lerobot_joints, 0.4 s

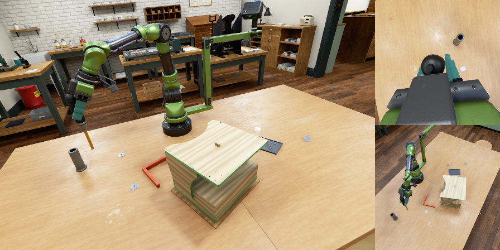R joints 16 9 -40 93 -31 64 22, 234 -410 1070, 2 -52 -85, -100 -2 -1, 36. Camera 957 -238 1350, -83 26 -50, 35 93 -9
{"j1.pos": 16.3, "j2.pos": 8.5, "j3.pos": -40.4, "j4.pos": 92.8, "j5.pos": -30.9, "j6.pos": 63.7, "j7.pos": 21.9, "grip.pos": 38}

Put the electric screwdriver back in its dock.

{"j1.pos": 29.4, "j2.pos": 16.0, "j3.pos": -43.1, "j4.pos": 88.6, "j5.pos": -20.2, "j6.pos": 59.9, "j7.pos": 13.6, "grip.pos": 28}
